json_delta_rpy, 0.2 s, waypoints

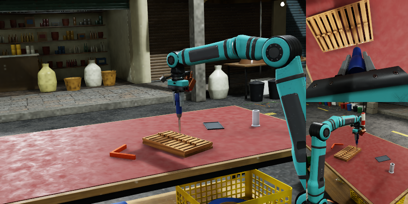R 756 145 191, -1 1 -100, 99 12 -1, 35. Base. Camera -666 1140 532, 85 -50 -19, -52 -85 -5

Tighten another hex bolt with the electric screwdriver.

{"arm": {"position": {"x": -0.1, "y": 0.5, "z": 0.7}, "rotation": {"roll": 0.0, "pitch": 0.0, "yaw": 0.1}, "grip": 0.23}, "base": {"forward": 0.0, "left": -0.1, "turn_left": 0.0}}
